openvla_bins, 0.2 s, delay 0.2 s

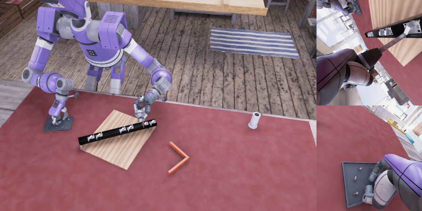R -542 91 1456, 2 71 71, -57 59 -57, 3, tips 18 34 107, 18 61 108, 7 43 74, -10 40 66. L -81 71 1233, -2 83 -56, 98 -9 -16, 0, tips 37 -65 102, 20 -35 71, 5 -35 70, -9 -31 66. Base. Camera 1082, -1 -72 -70

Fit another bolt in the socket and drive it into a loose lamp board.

128 129 129 128 128 128 9 128 128 128 128 128 128 128 128 128 128 128 128 128 128 128 128 128 128 0 128 128 128 128 128 128 128 128 128 128 128 128 128 128 128
